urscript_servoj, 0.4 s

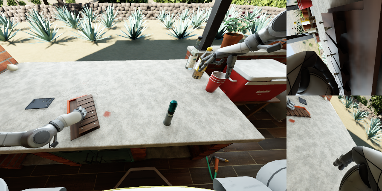R joints 122 101 -112 118 123 -51 -20, 539 -378 281, 0 0 -100, 64 77 0, 104, tips 9 -10 133, 26 112 135, 7 112 136, -11 43 71. L joints 64 94 -121 121 -71 -43 80, 505 388 36, 84 31 -45, -35 94 0, 0, tips 19 -44 123, 20 -56 124, 7 -47 76, -11 -44 68. Torso joints 609. Base. Camera 134 -3 549, 69 -3 -72, -4 -100 0
servoj([2.1295, 1.7609, -1.9634, 2.0608, 2.1502, -0.8972, -0.3459]) # right
rq_move(0) # right
set_thumb([0.009, -0.010, 0.133]) # right
set_index([0.026, 0.112, 0.135]) # right
set_middle([0.007, 0.112, 0.136]) # right
set_ring([-0.011, 0.043, 0.071]) # right
servoj([1.1209, 1.6483, -2.1183, 2.1186, -1.2394, -0.7450, 1.3942]) # left
rq_move(255) # left
set_thumb([0.019, -0.044, 0.123]) # left
set_index([0.020, -0.056, 0.124]) # left
set_middle([0.007, -0.047, 0.076]) # left
set_ring([-0.011, -0.044, 0.068]) # left
set_torso([0.609])
set_base([0.000, 0.000, 0.0000])

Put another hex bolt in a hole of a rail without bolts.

rq_move(1) # right
set_thumb([0.009, -0.010, 0.134]) # right
set_ring([-0.011, 0.043, 0.070]) # right
servoj([1.1170, 1.6443, -2.1183, 2.1152, -1.2412, -0.7488, 1.3956]) # left
rq_move(254) # left
set_thumb([0.019, -0.047, 0.122]) # left
set_index([0.020, -0.054, 0.123]) # left
set_middle([0.007, -0.047, 0.077]) # left
